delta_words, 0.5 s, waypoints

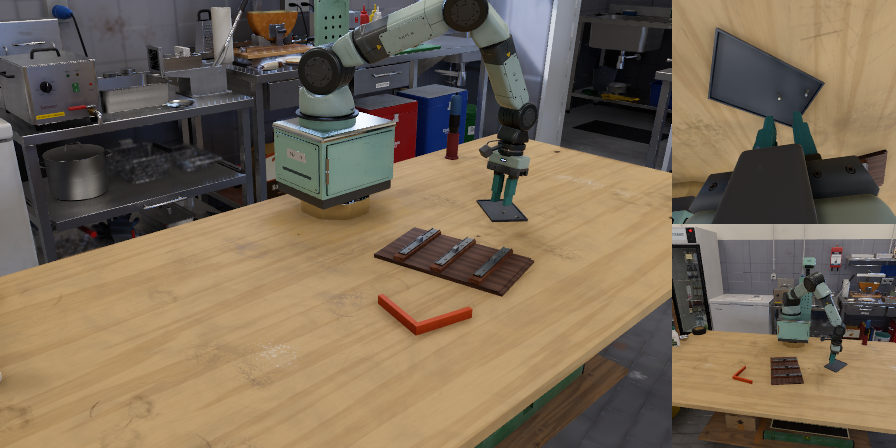R 438 596 1551, -9 99 -7, 65 0 -76, 26. Camera 647, 0 40 92, 100 0 0

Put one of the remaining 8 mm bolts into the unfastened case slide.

R right 3 down 19 away 6 tipaway 0 close 1
